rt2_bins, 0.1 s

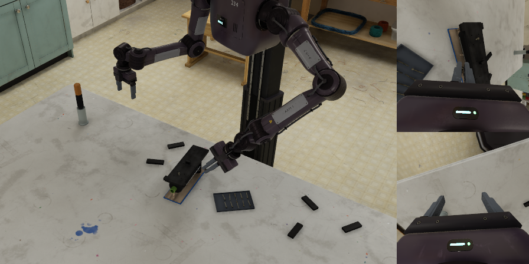R 404 -379 152, 1 -1 -100, -12 99 -1, 90. L 421 230 114, 45 -49 -74, 2 -83 56, 6. Base. Camera 1302 1258 1332, -50 -62 -61, -78 62 1

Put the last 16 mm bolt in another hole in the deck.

0 128 128 128 128 128 128 46 128 119 133 130 102 111 247 128 128 128
